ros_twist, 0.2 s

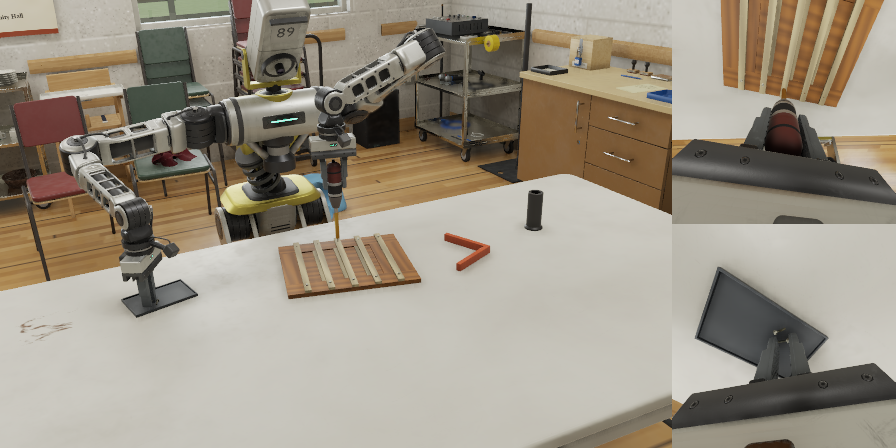R 369 -437 15, 0 0 -100, 86 -51 0, 15. L 299 59 179, 0 0 -100, -26 -97 0, 36. Base. Camera 1744 -518 734, -85 34 -39, 39 92 -5

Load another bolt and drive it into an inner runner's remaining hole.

right_twist: {linear: {x: -0.001, y: -0.001, z: 0.007}, angular: {x: 0.00, y: 0.00, z: 0.00}}
right_gripper: {position: 0.000}
left_twist: {linear: {x: -0.003, y: -0.001, z: -0.001}, angular: {x: 0.00, y: 0.00, z: 0.00}}
left_gripper: {position: 0.000}
cmd_vel: {linear: {x: 0.000, y: 0.000}, angular: {z: 0.00}}
